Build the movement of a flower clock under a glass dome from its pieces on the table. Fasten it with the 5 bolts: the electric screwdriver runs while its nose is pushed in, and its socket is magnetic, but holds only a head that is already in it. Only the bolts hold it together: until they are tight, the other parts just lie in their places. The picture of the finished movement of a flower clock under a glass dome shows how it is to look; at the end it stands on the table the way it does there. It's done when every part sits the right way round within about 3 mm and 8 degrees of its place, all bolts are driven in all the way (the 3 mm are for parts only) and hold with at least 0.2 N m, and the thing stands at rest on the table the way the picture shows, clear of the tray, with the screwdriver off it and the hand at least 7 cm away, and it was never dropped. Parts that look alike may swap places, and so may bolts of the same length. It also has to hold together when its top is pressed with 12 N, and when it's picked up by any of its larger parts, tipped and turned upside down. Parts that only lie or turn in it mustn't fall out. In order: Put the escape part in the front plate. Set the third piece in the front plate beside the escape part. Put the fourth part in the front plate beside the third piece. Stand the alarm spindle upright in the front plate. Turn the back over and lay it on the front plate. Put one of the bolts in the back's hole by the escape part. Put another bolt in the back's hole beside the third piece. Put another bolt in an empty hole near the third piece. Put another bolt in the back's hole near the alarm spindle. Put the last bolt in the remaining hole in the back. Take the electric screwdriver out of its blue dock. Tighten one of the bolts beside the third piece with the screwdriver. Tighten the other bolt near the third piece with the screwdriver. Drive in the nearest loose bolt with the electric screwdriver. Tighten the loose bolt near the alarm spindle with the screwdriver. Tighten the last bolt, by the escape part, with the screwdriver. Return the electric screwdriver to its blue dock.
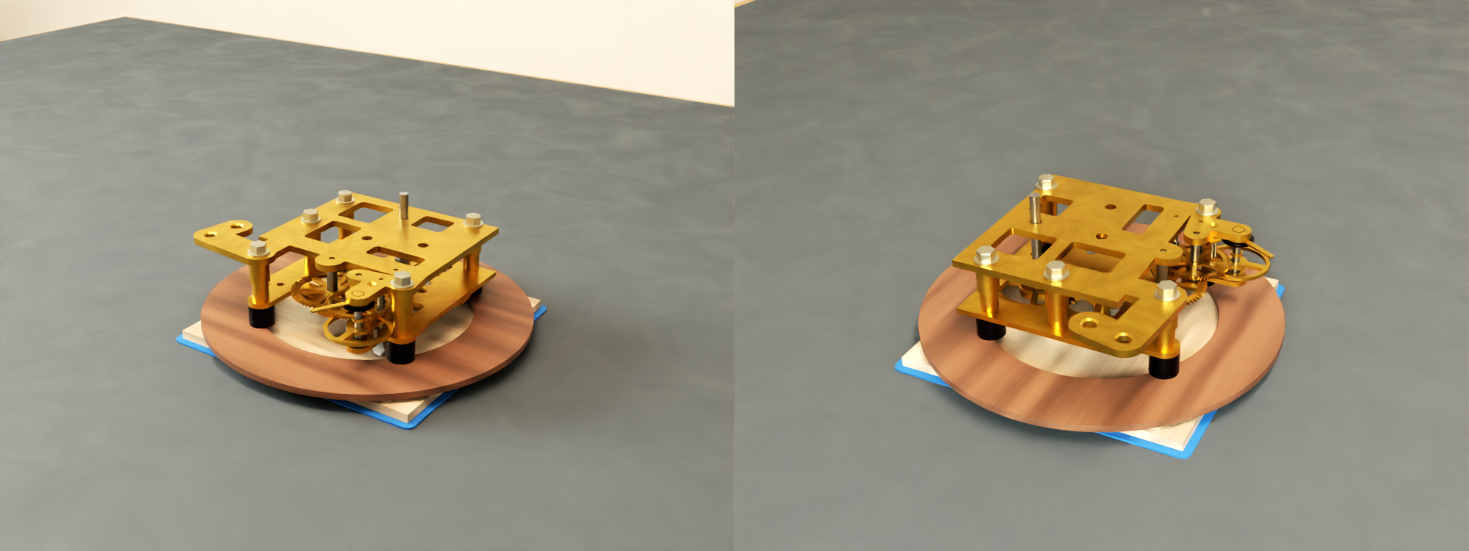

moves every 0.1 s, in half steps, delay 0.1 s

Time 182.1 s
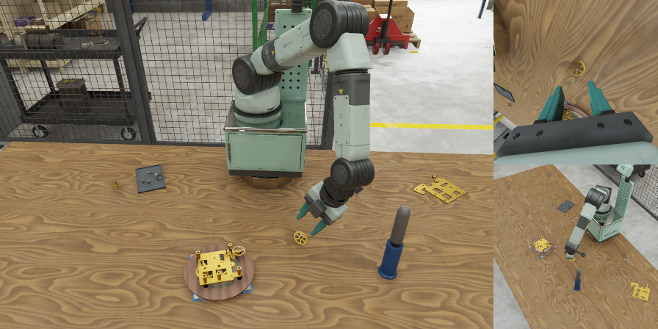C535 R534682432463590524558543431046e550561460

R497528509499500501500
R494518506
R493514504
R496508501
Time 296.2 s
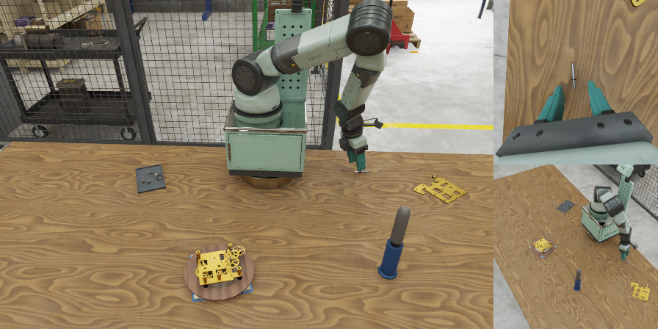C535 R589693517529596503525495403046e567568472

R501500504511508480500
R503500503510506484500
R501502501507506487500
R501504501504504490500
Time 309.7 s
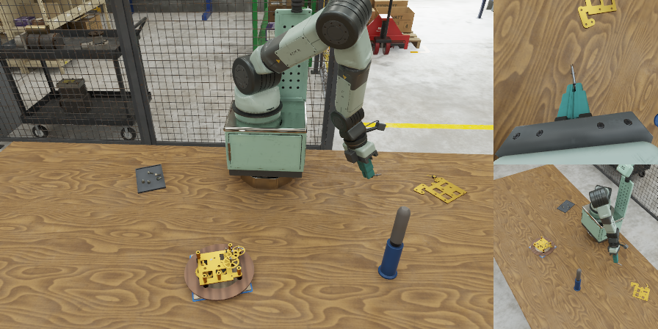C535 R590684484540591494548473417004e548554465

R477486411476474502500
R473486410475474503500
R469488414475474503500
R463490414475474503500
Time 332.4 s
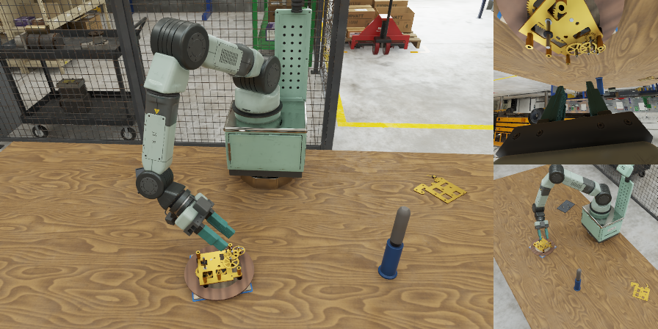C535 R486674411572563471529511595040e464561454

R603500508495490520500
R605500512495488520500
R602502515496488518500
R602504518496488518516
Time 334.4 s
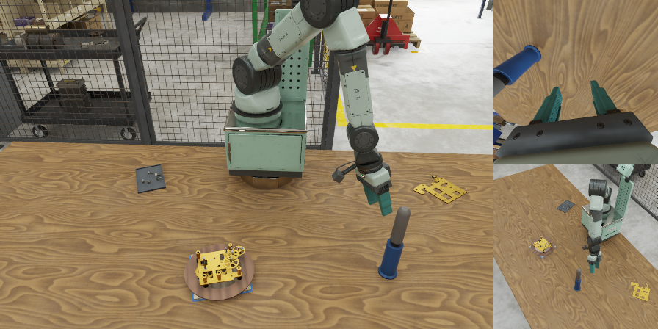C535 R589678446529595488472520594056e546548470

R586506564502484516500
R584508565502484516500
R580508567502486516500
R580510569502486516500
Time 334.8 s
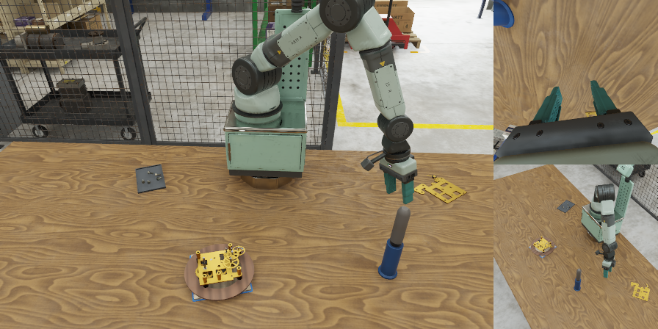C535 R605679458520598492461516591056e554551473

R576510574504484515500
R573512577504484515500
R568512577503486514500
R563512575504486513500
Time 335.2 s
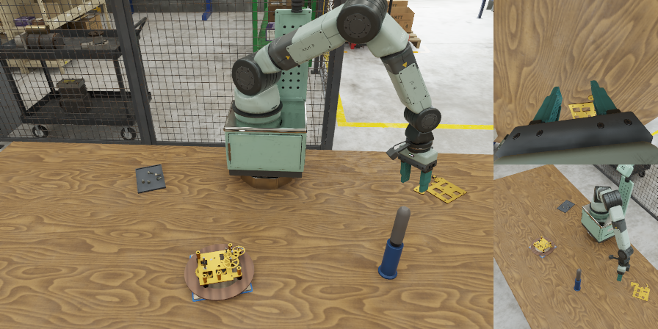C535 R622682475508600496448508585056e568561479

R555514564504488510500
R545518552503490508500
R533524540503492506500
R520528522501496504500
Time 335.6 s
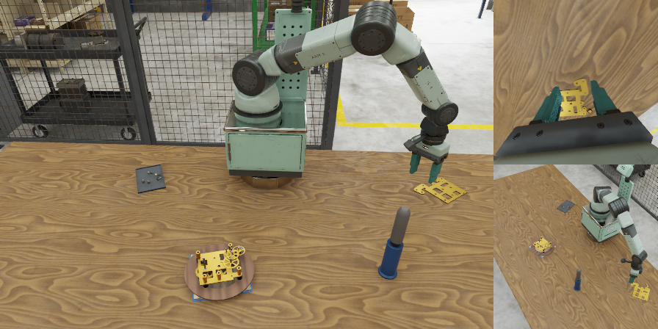C535 R632685487501600499442502581056e574568483

R510526510
R503522503
R500516500
R500510500
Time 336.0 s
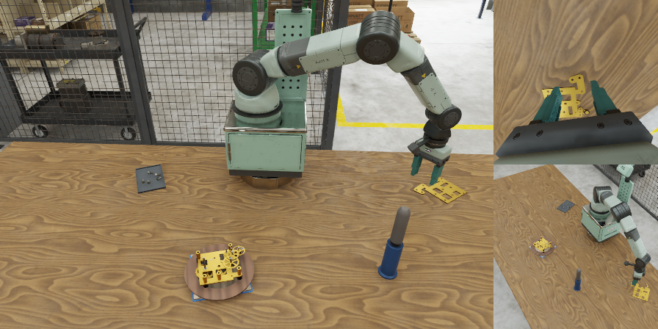C535 R635690490499600500440500580056e578574484

hold
hold
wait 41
R500500500500500500495
R500504500
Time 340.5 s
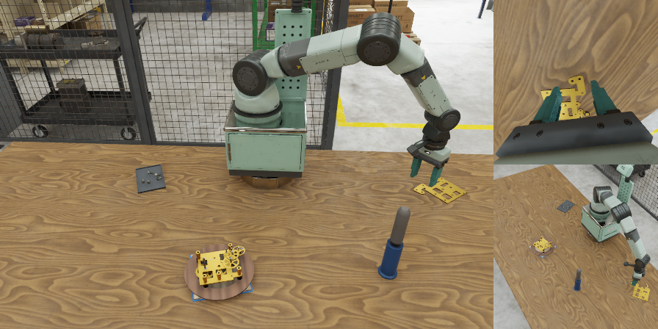C535 R635691490500600500440500580056e578574484

R500508500
R500510500500498500504
R500512500500498500505
R500512500
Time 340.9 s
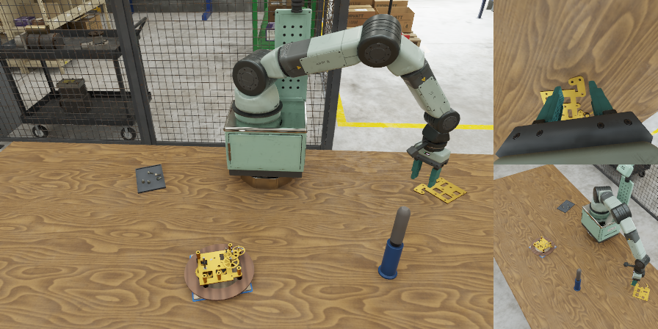C535 R635693490500600500440500580046e579575484

R500512500
R500512500
R500512500
R500512500
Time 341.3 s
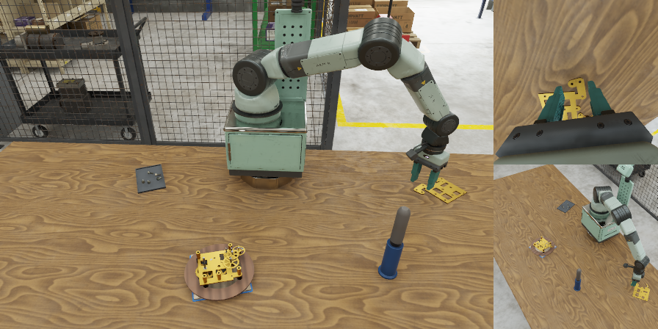C535 R635696490500600500440500580046e580577484

R499512501
R497512500
R499512499
R501512499
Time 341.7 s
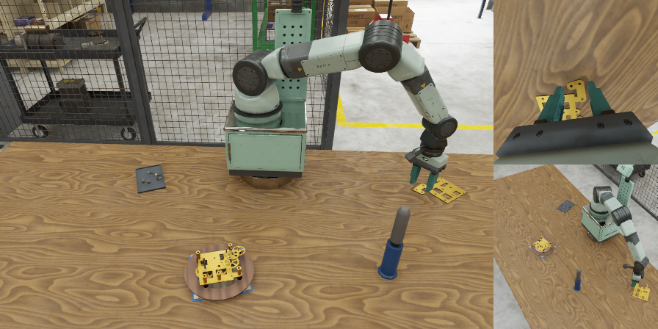C535 R635698490500600500440500580046e580579484

R500512500
R500512500
R500512500
R500512500
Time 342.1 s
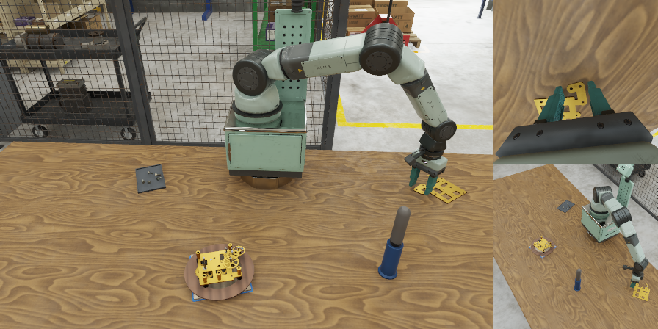C535 R635701490500600500440500580046e581581485

R500512500
R500510500
R500506500
R500504500
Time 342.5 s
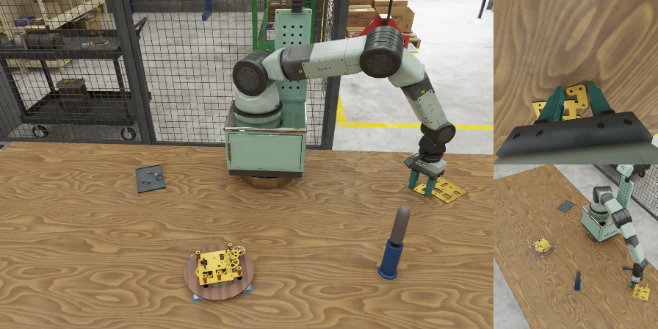C535 R635703490500600500440500580046e581583485

R500504500
hold
R500500500
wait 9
R500500500500500500460
R500500500500500500460
R500500500500500500460
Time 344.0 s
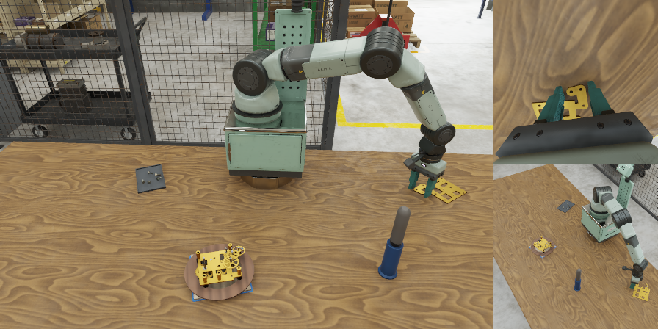C535 R635703490500600500440500580038e582583485

R500500500500500500462
hold
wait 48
R500498500499500501500
R500496500499500504500
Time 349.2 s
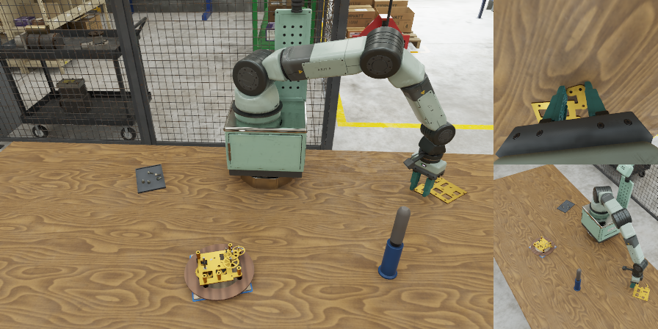C535 R635703490499600500440500580035e582583485

R500492500497500506500
R500492500496500507500
R501490501496500507500
R501490501496500507500
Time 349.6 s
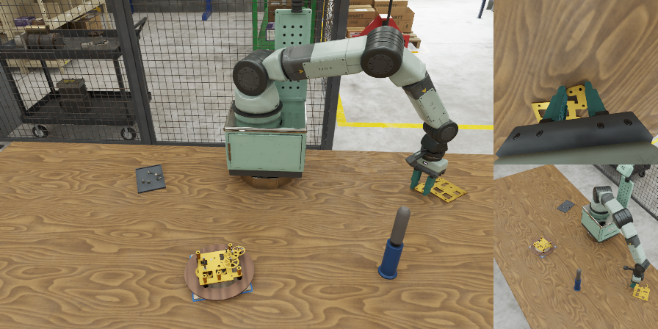C535 R635702490495600497440499580035e582583486

R501488501496500507500
R501488501496500507500
R501488501494500509500
R501488501494500509500
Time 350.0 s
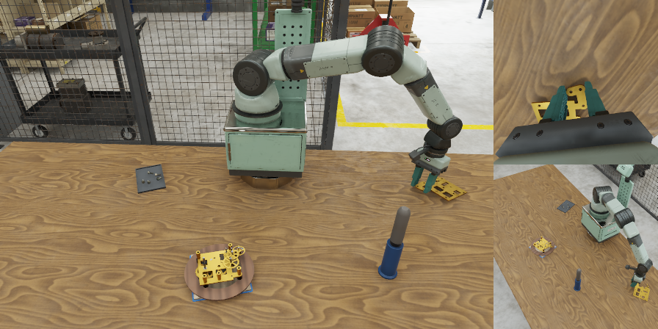C535 R635699490489599494440498580035e584583489

R499488504494502509500
R497488506494506509500
R493488507494508509500
R492488509494508509500
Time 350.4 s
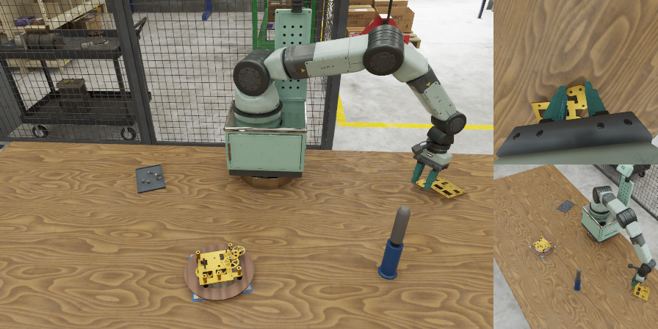C535 R634697492482598491443497582035e585584492

R490488513494512509500
R489488514495514511500
R488488516495516511500
R488488519495516511500
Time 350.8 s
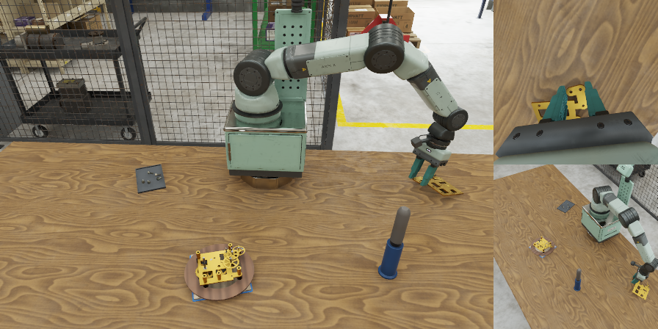C535 R632694494474596489452497587035e586584496

R486488520496518513500
R488488521496520513500
R486488523497524511500
R486486526496524513500
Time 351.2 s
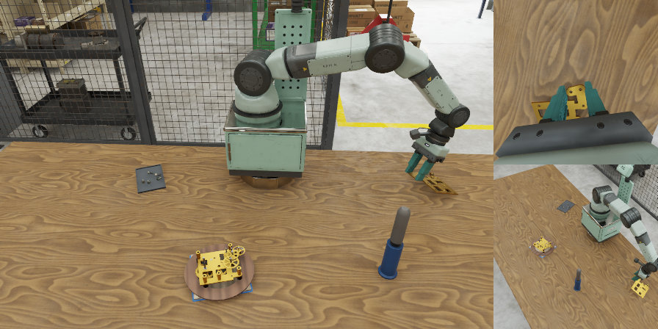C535 R629692499464593491466496594035e588585499

R489486526496526513500
R489486528499526513500
R488488527499528513500
R489486528499528513500
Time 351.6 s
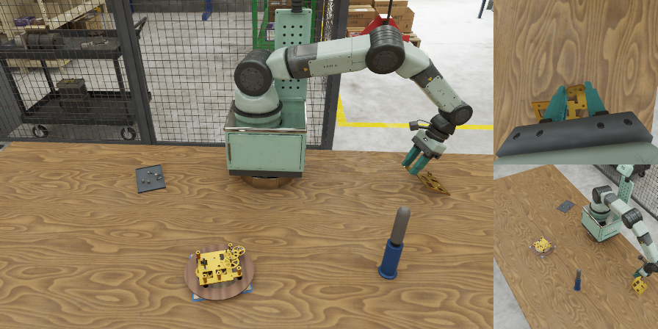C535 R627689505455589498485495599035e589587501

R492486528500528514500
R493486530502530513500
R496488530502532513500
R498488528502532513500
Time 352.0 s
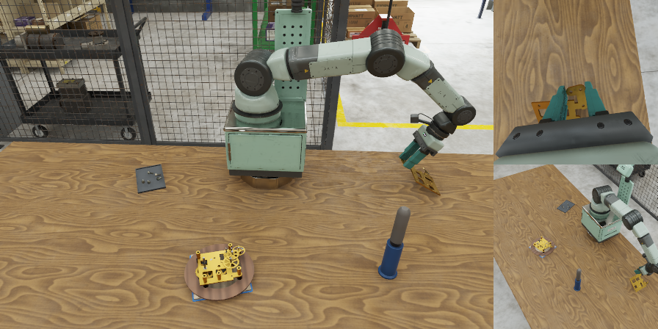C535 R625686511447584509507494600035e590590502

R496488527503532514500
R499488527504532515500
R500488525506534514500
R502488524504532513500
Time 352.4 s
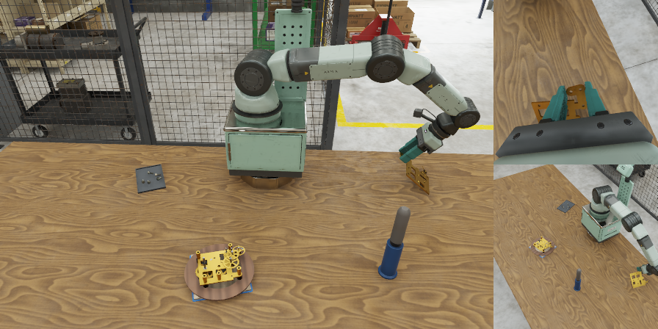C535 R625684517443579525531492595035e590593500

R502488521506534514500
R505488521507532513500
R506488517507532513500
R509488517509532511500
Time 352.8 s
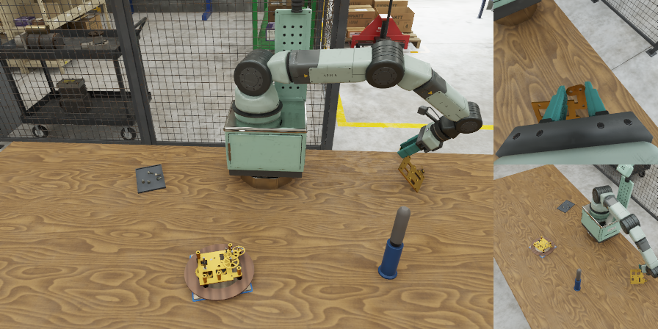C535 R626681521444572542553492584035e589596497

R509488514509532511500
R509488511511532511500
R509490508511530511500
R507490507510528510500
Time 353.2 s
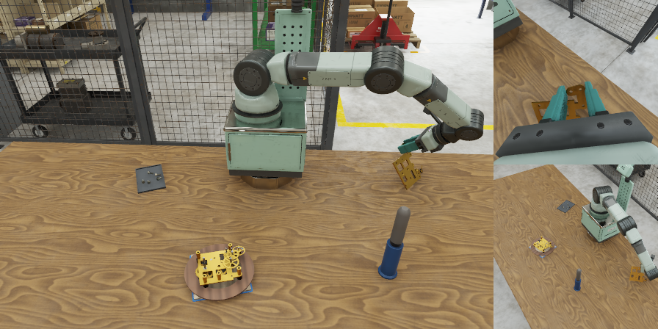C535 R628679523451564559571491569035e588598492

R506490506510528510500
R507490501513528510500
R508490500514526508500
R507492498513522507500
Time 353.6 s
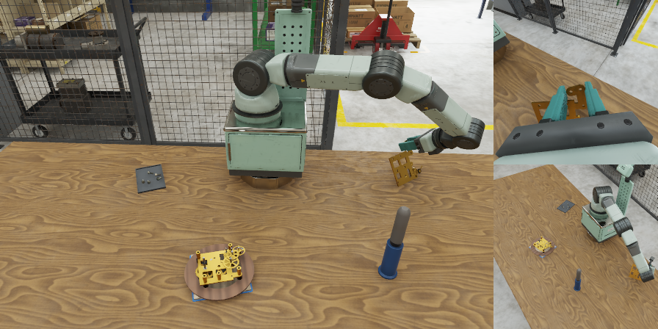C535 R630677524460555573584490553035e586599486

R503494500507514504500
R501498499
hold
R500500500499500501500
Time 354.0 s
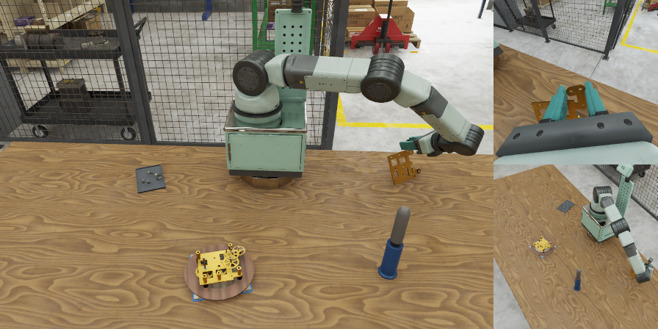C535 R630676524464552578587490547035e585599484

R500500500
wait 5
R501498499501502501500
R503494497507510504500
R506492494511516505500
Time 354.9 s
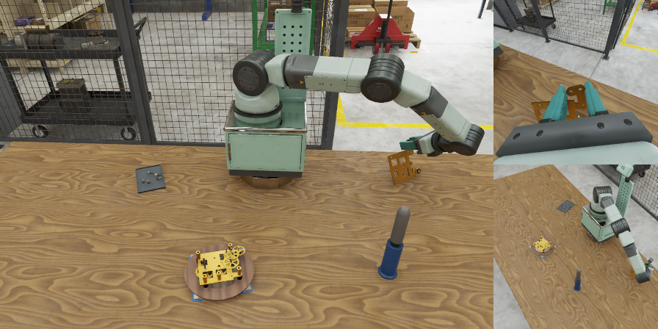C535 R631676524464551578588490546035e584600483

R506492491514520505500
R506492491514518505500
R503492489514516505500
R503492489514514505500
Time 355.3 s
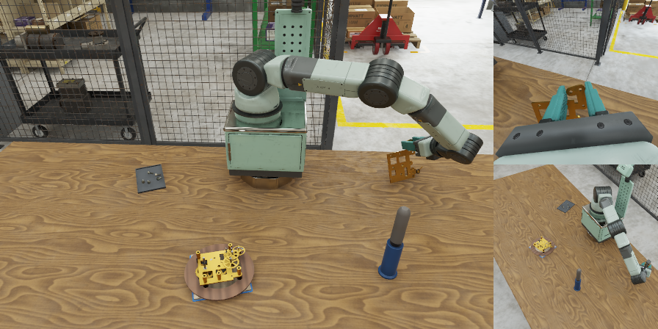C535 R632675522473543586593489535035e582601478

R501494487516514504500
R503496489516510504500
R503496486516508504500
R503498486514506505500
